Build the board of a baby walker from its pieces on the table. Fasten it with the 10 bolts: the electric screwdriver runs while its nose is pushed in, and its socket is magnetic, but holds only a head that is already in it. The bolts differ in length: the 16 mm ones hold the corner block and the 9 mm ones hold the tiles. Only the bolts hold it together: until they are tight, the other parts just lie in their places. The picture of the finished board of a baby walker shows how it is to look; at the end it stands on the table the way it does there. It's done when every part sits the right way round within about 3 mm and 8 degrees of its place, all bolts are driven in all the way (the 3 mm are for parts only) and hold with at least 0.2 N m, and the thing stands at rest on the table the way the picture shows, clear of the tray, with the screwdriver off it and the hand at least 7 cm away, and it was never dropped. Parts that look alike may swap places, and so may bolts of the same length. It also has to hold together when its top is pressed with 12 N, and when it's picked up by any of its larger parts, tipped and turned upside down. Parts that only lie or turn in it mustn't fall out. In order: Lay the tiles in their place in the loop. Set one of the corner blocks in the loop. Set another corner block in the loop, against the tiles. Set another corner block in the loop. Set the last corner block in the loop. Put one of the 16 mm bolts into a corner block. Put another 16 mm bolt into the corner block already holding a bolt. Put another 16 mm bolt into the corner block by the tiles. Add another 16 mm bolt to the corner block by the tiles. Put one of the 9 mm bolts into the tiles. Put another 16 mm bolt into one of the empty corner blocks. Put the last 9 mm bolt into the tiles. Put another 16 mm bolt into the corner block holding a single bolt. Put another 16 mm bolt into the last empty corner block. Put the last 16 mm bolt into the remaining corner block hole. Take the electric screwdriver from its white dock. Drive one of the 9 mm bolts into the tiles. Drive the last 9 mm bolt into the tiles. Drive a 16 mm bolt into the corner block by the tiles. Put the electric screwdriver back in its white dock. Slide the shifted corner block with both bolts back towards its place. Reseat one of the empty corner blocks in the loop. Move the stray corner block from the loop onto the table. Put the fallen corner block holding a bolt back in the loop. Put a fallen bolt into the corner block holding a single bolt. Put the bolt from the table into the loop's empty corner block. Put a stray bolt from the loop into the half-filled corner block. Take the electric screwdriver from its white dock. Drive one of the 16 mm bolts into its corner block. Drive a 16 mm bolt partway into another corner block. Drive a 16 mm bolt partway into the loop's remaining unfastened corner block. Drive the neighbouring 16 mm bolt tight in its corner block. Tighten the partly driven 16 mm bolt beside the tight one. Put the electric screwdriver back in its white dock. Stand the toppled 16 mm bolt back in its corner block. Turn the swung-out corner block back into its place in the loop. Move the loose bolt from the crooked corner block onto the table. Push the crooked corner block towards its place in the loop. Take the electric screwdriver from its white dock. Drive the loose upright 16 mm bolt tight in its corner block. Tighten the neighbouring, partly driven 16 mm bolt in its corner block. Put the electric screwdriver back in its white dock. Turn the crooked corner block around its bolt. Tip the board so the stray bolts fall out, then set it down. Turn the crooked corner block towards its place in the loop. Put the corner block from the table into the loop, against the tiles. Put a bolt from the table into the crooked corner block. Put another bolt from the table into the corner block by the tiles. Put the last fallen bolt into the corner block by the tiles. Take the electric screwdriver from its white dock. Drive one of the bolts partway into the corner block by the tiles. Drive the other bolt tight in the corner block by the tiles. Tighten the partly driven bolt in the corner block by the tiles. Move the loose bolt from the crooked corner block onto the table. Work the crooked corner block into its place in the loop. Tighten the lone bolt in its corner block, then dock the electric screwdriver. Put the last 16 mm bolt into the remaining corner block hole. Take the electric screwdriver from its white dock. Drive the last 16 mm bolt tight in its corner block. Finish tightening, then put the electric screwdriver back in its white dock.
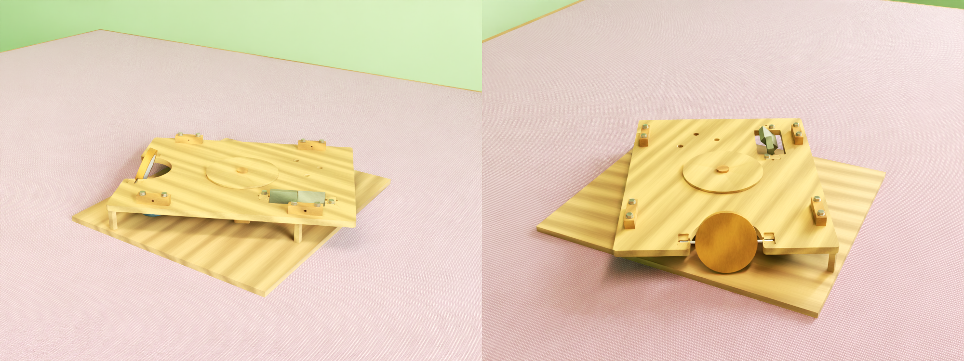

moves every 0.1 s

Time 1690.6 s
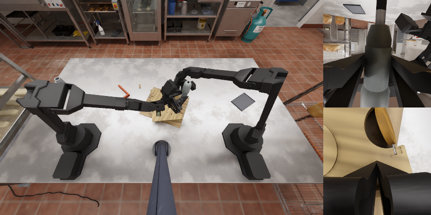C560 R514658366464593509513495599000 L531619330587522545453503588029 E500560

hold
hold
hold
hold
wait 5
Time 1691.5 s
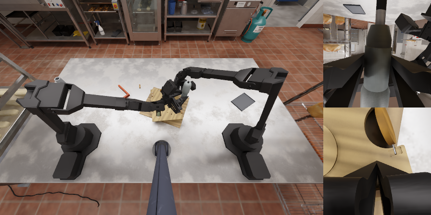C560 R514658366464593509513495599000 L531619330587522545453503588029 E500560

hold
hold
hold
hold
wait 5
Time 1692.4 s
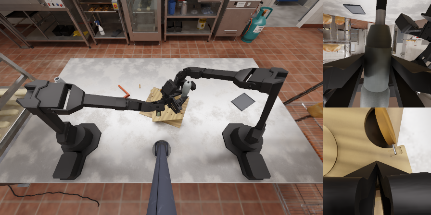C560 R514658366464593509513495599000 L531619330587522545453503588029 E500560

hold
hold
hold
hold
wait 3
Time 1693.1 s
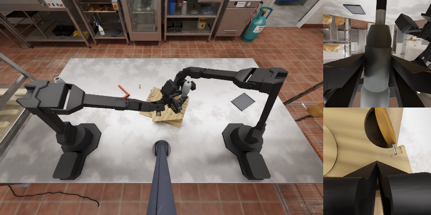C560 R514658366464593509513495599000 L531619330587522545453503588029 E500560

hold
hold
hold
hold
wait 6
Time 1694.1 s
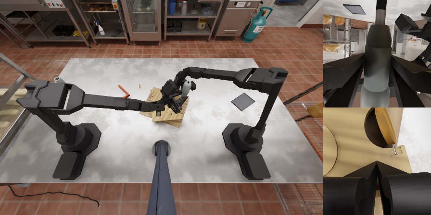C560 R514658366464593509513495599000 L531619330587522545453503588029 E500560

hold
hold
hold
hold
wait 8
